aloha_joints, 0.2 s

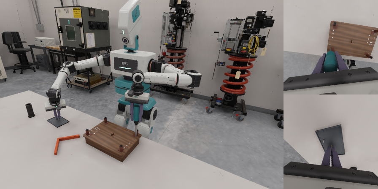R joints 77 46 -99 76 -105 90 -27, 476 -400 27, -18 -33 -93, 88 -48 0, 6. L joints 93 59 -88 117 -87 93 73, 402 251 194, 0 -1 -100, 26 -97 1, 37. Torso joints 361. Base. Camera 1070 628 687, -81 -42 -40, -48 88 4
[1.618, 1.029, -1.536, 2.038, -1.514, 1.625, 1.274, 0.29, 1.344, 0.798, -1.729, 1.334, -1.840, 1.563, -0.471, 0.05, 0.361, 0.000, 0.000, 0.000]

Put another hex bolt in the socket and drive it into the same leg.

[1.613, 1.031, -1.541, 2.045, -1.529, 1.617, 1.278, 0.00, 1.343, 0.795, -1.742, 1.357, -1.873, 1.538, -0.542, 0.04, 0.361, 0.000, 0.000, 0.000]
